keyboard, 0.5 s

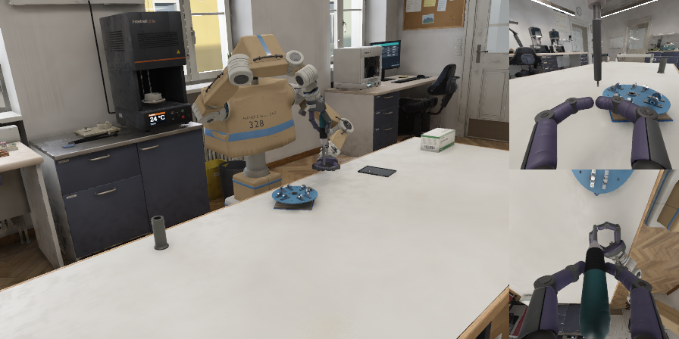R 249 374 1615, 29 93 23, -61 -1 79, 24, tips 0 -19 145, 0 21 146. L 258 547 1627, -22 0 -98, -98 -1 22, 1, tips 0 10 130, 0 -8 131. Base. Camera 643, -2 31 95, 100 7 0

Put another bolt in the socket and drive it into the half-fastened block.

R> a89 f20 s8 e11 x15 L> a87 r41 w14 e8 z43 thumb 0 14 -1 index 0 -13 -1
